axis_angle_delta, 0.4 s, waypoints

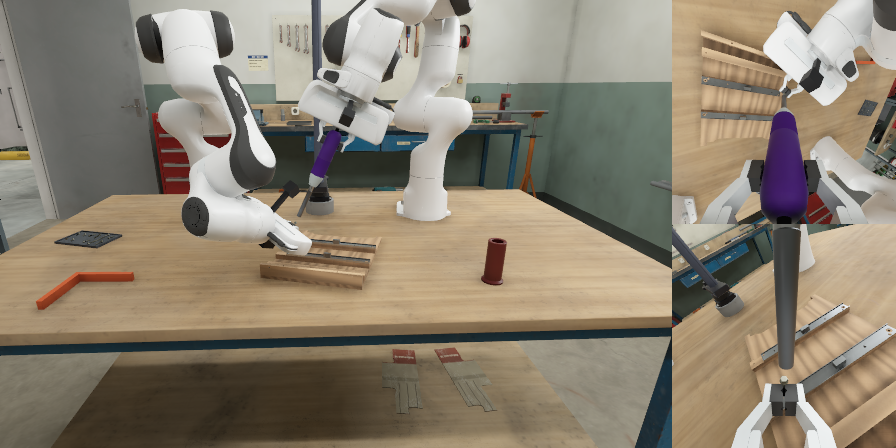R 454 -69 865, -76 54 -36, 65 69 -33, 2. L 447 32 1066, 0 -42 -91, 0 -91 42, 34. Camera 1343 5 1186, -94 4 -33, 4 100 0

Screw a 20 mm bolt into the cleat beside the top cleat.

right position: 0.2 0.7 1.3; rotation: 0.36 -0.63 0.69 0.1; gripper: 0.3
left position: 0.0 0.0 0.1; rotation: -0.99 -0.01 0.12 0.1; gripper: 0.0
